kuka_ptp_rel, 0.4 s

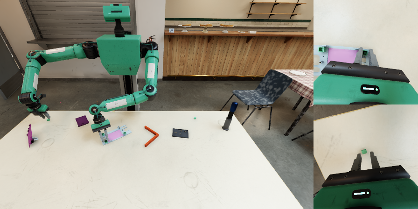R joints 69 77 -95 94 -92 78 -163, 442 -554 806, -26 0 -97, 0 100 0, 28. L joints 60 2 -85 72 30 -91 -78, 652 -48 791, 44 26 -86, 50 -86 0, 19. Torso joints 654. Base. Camera 1297 273 1510, -83 2 -56, 1 100 1

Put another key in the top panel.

L: PTP_REL {A1 1.83, A2 0.70, A3 1.47, A4 3.00, A5 1.37, A6 -3.18, A7 -0.46}
